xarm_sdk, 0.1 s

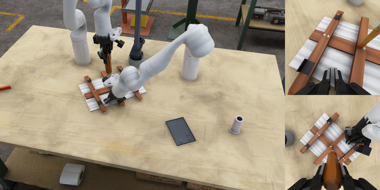R 271 -85 222, 0 1 -100, 99 -12 0, 30. L 369 -56 33, -31 -48 -82, -87 50 4, 8. Camera 1254 307 1014, -69 -15 -71, -21 98 0
right.set_servo_cartesian([271.0, -84.8, 222.0, -179.8, -0.4, 83.4])
right.set_gripper_position(303)
left.set_servo_cartesian([368.7, -56.3, 33.0, 177.5, -35.1, -118.3])
left.set_gripper_position(79)

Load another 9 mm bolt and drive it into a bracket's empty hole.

right.set_servo_cartesian([272.7, -88.0, 235.0, -179.9, -0.3, 83.4])
right.set_gripper_position(0)
left.set_servo_cartesian([369.2, -54.2, 29.1, 177.1, -34.8, -118.0])
left.set_gripper_position(90)
